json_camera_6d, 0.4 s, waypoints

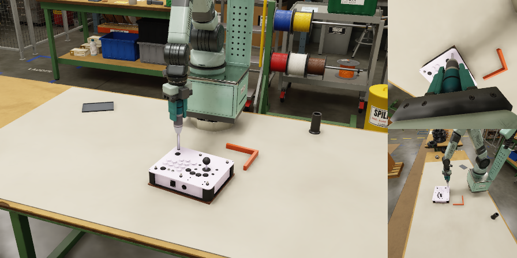R -56 -48 1505, 0 89 45, 77 -29 57, 33. Camera 829, 0 -89 -45
{"arm": {"position": [-0.056, -0.048, 1.505], "rotation": [-0.639, -0.346, 0.687, 0.769, -0.289, 0.571], "gripper": 0.033}}

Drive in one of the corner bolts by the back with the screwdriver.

{"arm": {"position": [-0.057, -0.057, 1.498], "rotation": [-0.639, -0.343, 0.688, 0.769, -0.285, 0.572], "gripper": 0.000}}
